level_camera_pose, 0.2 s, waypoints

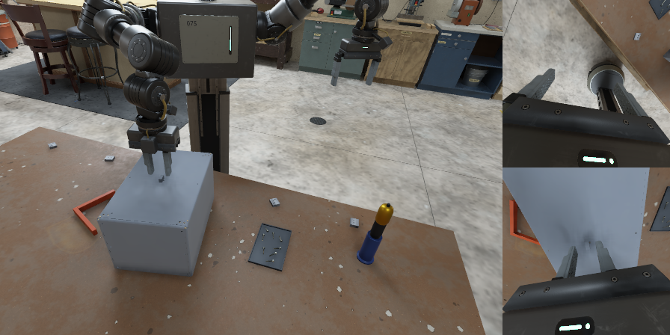R -214 457 606, 0 100 -1, 100 0 -7, 35. L 332 296 896, 0 100 0, -98 0 -20, 110. Base. Camera 678, 3 58 81, 100 -5 0
R446614402500600499600500493035 L583574474500600500402500480110 B500500500

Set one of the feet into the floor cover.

R441613404500600499600500500038
